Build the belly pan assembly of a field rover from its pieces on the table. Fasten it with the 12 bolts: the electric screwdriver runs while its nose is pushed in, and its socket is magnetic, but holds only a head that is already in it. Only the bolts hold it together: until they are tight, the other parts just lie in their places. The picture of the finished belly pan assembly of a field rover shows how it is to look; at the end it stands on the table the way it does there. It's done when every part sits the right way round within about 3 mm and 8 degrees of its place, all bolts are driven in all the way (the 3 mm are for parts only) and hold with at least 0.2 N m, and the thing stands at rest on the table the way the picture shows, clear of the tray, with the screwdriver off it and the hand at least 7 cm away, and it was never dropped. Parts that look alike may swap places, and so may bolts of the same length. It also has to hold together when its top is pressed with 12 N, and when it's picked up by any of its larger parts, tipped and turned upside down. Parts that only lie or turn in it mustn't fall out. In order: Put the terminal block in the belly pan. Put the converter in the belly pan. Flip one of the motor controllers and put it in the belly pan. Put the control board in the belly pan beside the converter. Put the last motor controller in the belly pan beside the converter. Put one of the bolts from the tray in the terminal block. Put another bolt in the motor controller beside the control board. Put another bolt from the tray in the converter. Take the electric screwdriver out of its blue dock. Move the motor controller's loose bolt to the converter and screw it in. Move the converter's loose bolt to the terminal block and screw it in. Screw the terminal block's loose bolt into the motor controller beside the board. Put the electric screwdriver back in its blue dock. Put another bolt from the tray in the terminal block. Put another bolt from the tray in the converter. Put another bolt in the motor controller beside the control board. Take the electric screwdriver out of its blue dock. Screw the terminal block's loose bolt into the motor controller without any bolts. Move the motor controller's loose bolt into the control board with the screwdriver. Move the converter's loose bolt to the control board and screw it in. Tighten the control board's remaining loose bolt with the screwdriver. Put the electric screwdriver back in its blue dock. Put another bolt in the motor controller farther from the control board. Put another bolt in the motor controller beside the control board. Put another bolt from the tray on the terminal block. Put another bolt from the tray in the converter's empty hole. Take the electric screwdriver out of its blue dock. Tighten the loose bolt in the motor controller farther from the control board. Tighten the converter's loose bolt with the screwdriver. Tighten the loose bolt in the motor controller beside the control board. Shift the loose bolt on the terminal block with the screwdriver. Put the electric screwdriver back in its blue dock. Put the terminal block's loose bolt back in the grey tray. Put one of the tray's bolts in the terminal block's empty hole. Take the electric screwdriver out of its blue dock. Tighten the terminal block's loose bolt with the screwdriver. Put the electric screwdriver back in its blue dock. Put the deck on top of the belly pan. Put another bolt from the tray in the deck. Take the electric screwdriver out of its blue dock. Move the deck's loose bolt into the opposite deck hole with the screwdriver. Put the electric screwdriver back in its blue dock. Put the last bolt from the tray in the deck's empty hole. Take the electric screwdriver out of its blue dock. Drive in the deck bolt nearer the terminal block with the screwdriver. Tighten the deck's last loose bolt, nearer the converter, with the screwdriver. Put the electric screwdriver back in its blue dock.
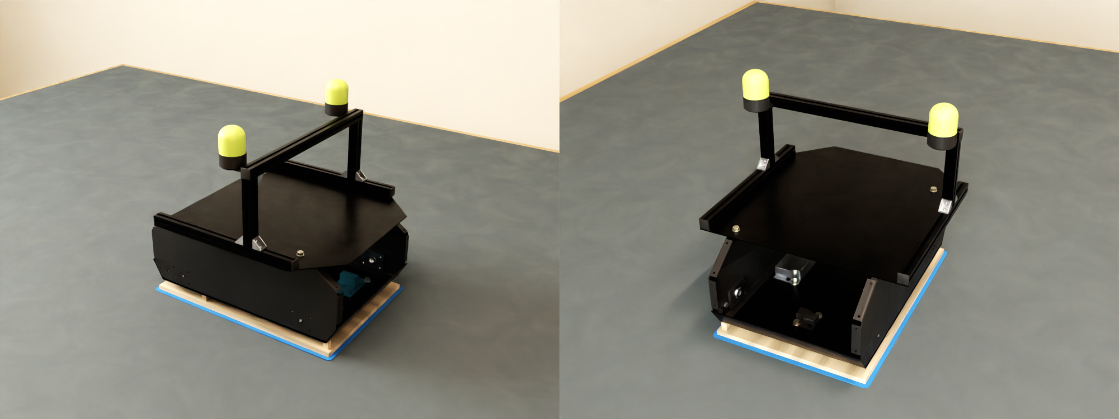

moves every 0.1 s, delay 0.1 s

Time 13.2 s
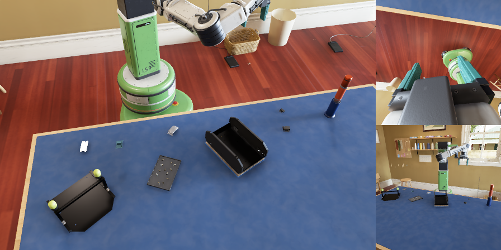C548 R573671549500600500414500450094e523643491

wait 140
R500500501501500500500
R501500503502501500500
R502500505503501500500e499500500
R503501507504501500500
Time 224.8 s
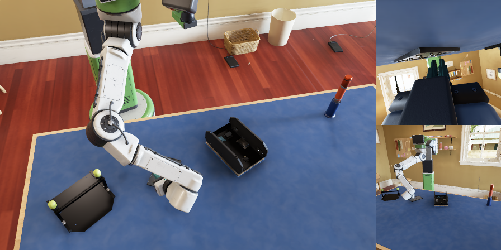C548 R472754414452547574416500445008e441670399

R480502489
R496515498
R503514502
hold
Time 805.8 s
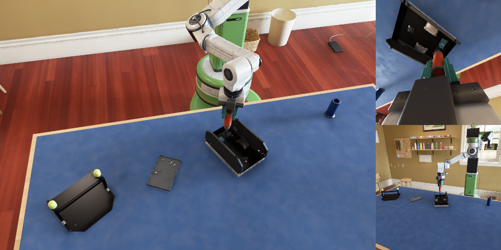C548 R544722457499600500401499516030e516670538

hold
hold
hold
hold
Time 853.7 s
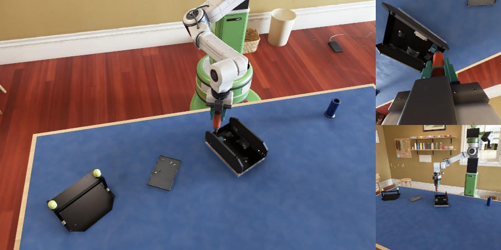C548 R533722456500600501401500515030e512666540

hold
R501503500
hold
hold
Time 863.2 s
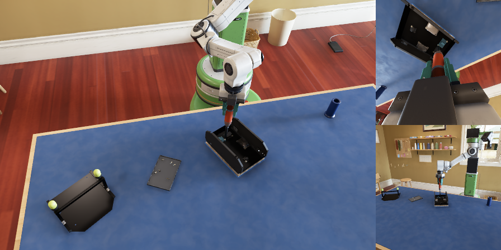C548 R544717457499600500401499515030e520677538

R500506500e495495502
R500505500e495494501
R500503500e495493501
hold
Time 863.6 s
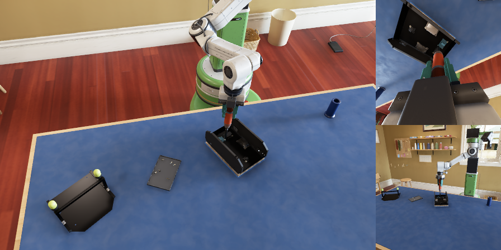C548 R544720457499600500401499515030e519675538

R499500500
hold
hold
hold
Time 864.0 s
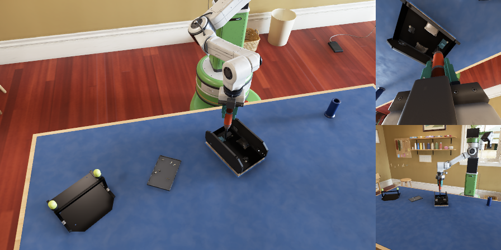C548 R544720457499600500401499515030e518674538

hold
Re497497500
R500500500e495493500
R500500500e495492500
Re495491500
R500500501
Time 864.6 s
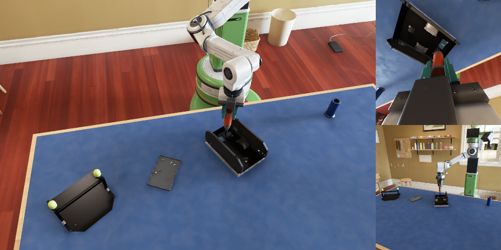C548 R544721457499600500401499515030e516671538

hold
R501500500
R500499500
hold
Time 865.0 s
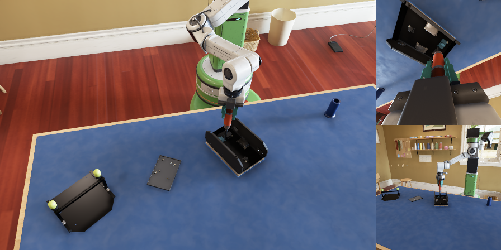C548 R544721457499600500401499515030e516671538

hold
hold
hold
hold
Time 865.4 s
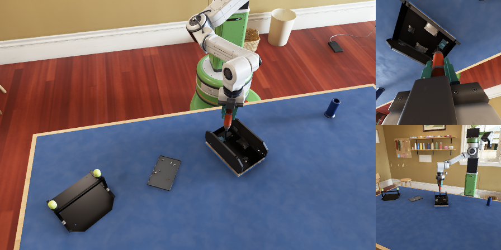C548 R544721457500600500401500515030e516671538

hold
R501500500
R501502500
R500504500
R500505501
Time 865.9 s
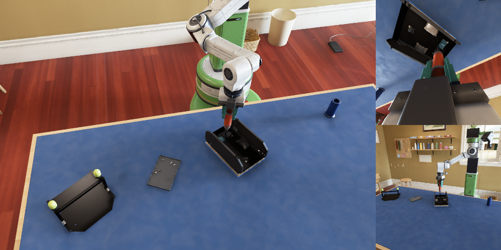C548 R544721457499600500401499515030e516671538

hold
hold
R500503500
R500504500
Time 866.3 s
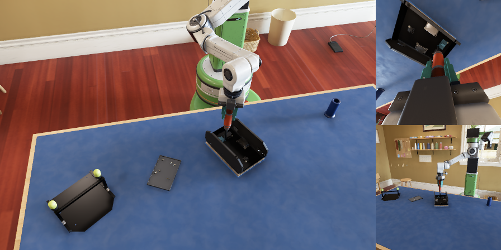C548 R544722457499600500401499515030e516672538

hold
hold
R500504501
hold
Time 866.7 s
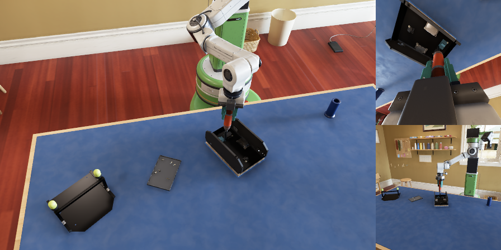C548 R544722457499600500401499515030e516672538

hold
R500504500
hold
hold
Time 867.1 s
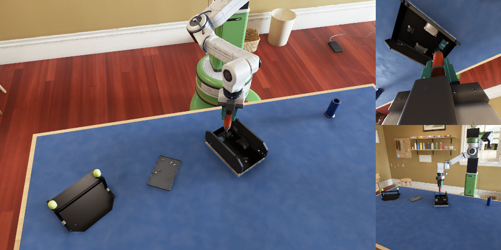C548 R544723457500600500401500515030e516672538

R501504501
hold
hold
R500504500
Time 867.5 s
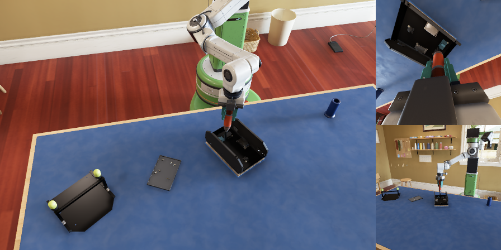C548 R544723457499600500401499515030e516672538

hold
hold
hold
hold
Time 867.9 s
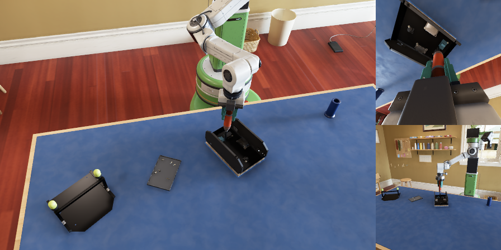C548 R544723457499600500401499515030e517672538

hold
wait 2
Re560571502
hold
hold
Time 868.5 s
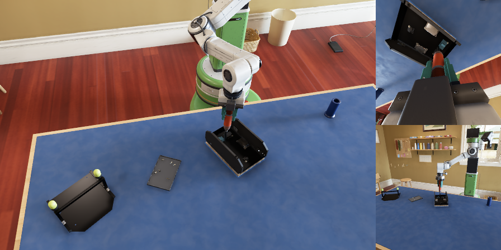C548 R545722456498600502401497514030e529686536

hold
hold
hold
R501504501
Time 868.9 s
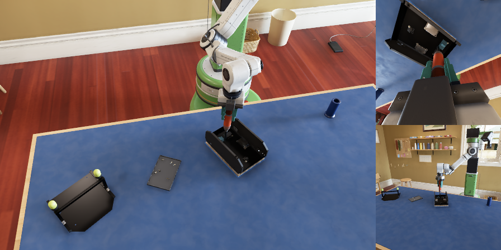C548 R544723457500600500401500515030e531690538

hold
hold
hold
R500503500
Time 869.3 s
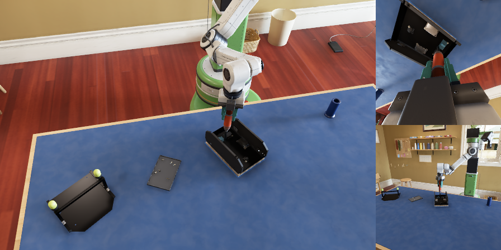C548 R544723457499600500401499515030e531690538

R501498500e496497500
R501491500e490491499
R500481501e482482498
R500467501e475470496
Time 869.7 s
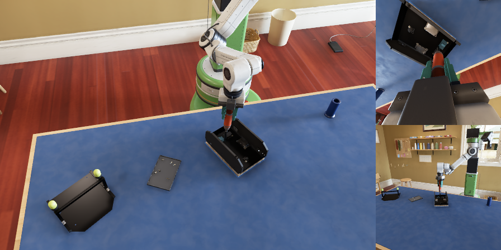C548 R544721457499600500401499515030e527686537

R500455501e470457493
R506453502500499500500e469451493
R520463507500496500500e474453494
R535477512500492500500e480458494
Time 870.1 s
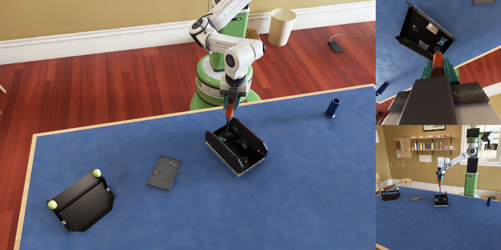C548 R546704458499600500401499514030e516667535

R545487515500490500500e486460492
R550493516500489499500e492460487
R551495517501489499500e498464483
R551497517501489500500e506479480
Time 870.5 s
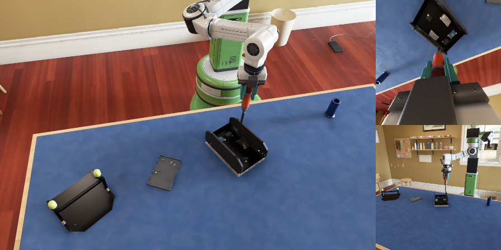C548 R563699463499600499400499501030e512655531

R551497517500489500500
R551496517500488499500
R550495517500488499500e517494475
R550495517500489500500e518480471
